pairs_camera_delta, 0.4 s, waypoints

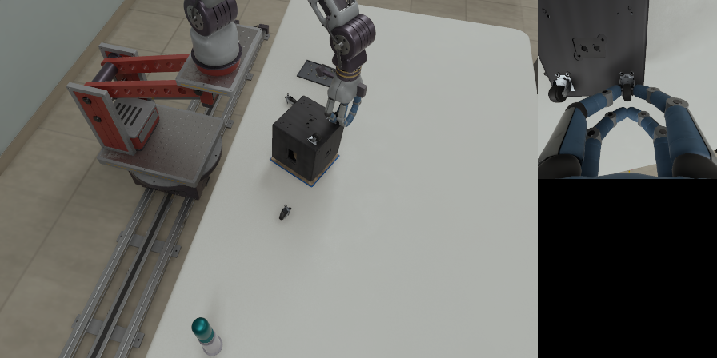R 200 -167 1063, 6 58 81, 63 -65 42, 14, tips 18 -15 146, 18 15 146, -18 5 146, -18 -6 146. Base. Camera 1001, 0 -54 -84

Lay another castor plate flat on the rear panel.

position x=+0 y=+1 z=+1 rotation rx=-0.3 ry=+0.4 rz=+0.4 grip=+15 thumb thumb_x=+0 thumb_y=-9 thumb_z=+0 index index_x=+0 index_y=+10 index_z=+0 middle middle_x=+0 middle_y=+11 middle_z=+0 ring ring_x=+0 ring_y=-11 ring_z=+0
